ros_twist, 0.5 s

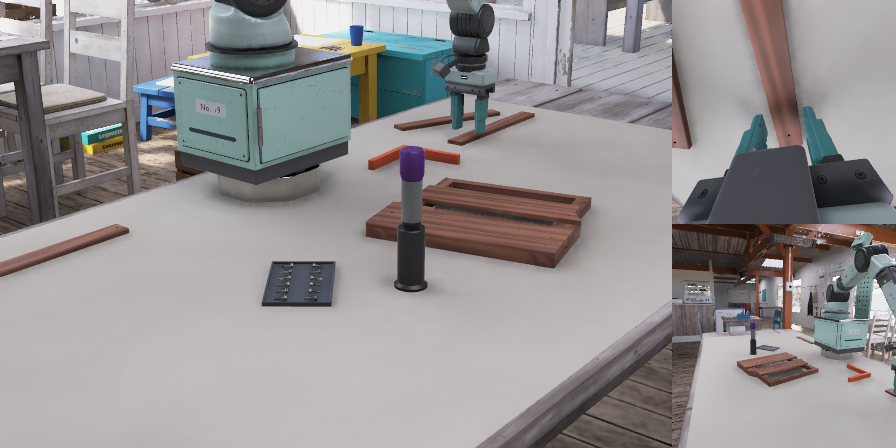R 103 503 31, 0 0 -100, 100 3 0, 46. Camera 1287 -1265 583, -62 70 -34, 75 66 -1

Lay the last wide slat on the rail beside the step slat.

twist: {linear: {x: 0.001, y: 0.011, z: -0.023}, angular: {x: 0.00, y: 0.00, z: 0.00}}
gripper: {position: 0.046}
